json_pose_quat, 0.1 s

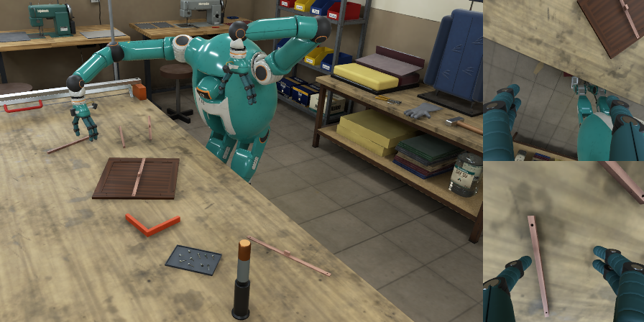R 559 -373 46, 0 11 -99, -3 99 11, 94, tips 0 -58 146, 12 53 147, -12 53 147. L 330 290 340, 0 0 -100, 0 -100 0, 126, tips 0 75 145, 12 -74 147, -12 -74 147. Base. Camera 1582 1236 890, -72 -52 -47, -61 79 5
{"right": {"position": [0.559, -0.373, 0.046], "rotation": [0.000, -0.016, 0.998, 0.055], "gripper": 0.094, "thumb": [0.000, -0.058, 0.146], "index": [0.012, 0.053, 0.147], "middle": [-0.012, 0.053, 0.147]}, "left": {"position": [0.330, 0.290, 0.340], "rotation": [0.000, 1.000, 0.000, -0.002], "gripper": 0.126, "thumb": [0.000, 0.075, 0.145], "index": [0.012, -0.074, 0.147], "middle": [-0.012, -0.074, 0.147]}, "base": [0.000, 0.000, 0.000]}

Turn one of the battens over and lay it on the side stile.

{"right": {"position": [0.554, -0.386, 0.046], "rotation": [-0.003, -0.015, 0.999, 0.039], "gripper": 0.079, "thumb": [0.000, -0.052, 0.146], "index": [0.012, 0.041, 0.143], "middle": [-0.012, 0.041, 0.143]}}
